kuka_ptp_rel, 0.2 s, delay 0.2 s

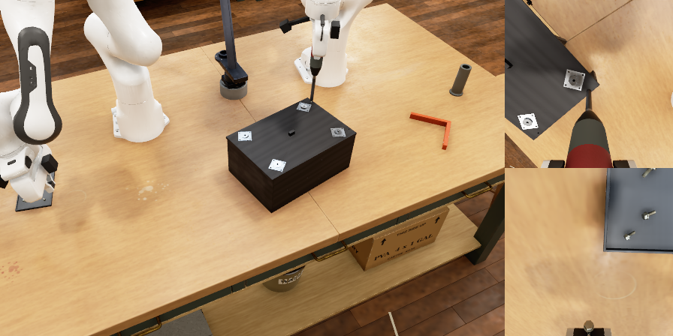R joints -61 7 6 152 31 32 20, 296 -664 90, 16 27 -95, -97 24 -10, 2. L joints 12 -38 27 152 19 63 -94, 325 122 320, 0 -1 -100, -86 50 0, 35. Camera 1279 -528 998, -64 30 -71, 43 91 0

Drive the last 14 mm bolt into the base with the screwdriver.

R: PTP_REL {A1 1.29, A2 -1.38, A3 1.65, A4 0.24, A5 0.63, A6 1.35, A7 -5.40}
R: GRIP(3.2)
L: PTP_REL {A1 -0.02, A2 0.11, A3 -0.02, A4 0.14, A5 -0.01, A6 -0.25, A7 -0.07}
L: GRIP(0.3)
